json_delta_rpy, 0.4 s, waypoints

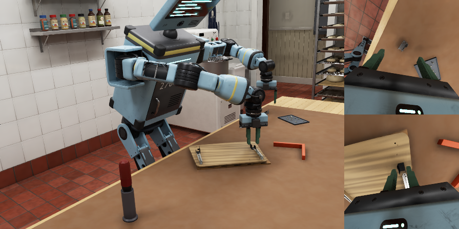R 546 9 810, -1 0 -100, 72 70 -1, 27. L 348 552 841, 0 0 -100, 94 35 0, 89. Base. Camera 1176 -1210 1352, -64 71 -29, 75 65 -6

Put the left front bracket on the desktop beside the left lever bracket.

{"right": {"position": {"x": 0.0, "y": 0.1, "z": 0.0}}, "left": {"position": {"x": 1.6, "y": 7.8, "z": -29.5}, "rotation": {"roll": 0.3, "pitch": 0.1, "yaw": -20.3}, "grip": 0.35}}
